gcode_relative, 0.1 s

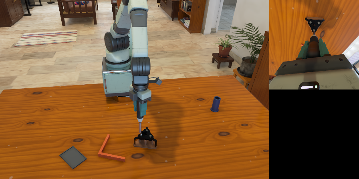R 456 50 216, 0 -1 -100, 87 49 0, 33. Camera 1198 -45 817, -83 8 -55, 10 99 -1

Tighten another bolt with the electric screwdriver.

G91 G1 X0.0 Y0.0 Z0.0 A0.0 B0.0 C0.0 S0.0
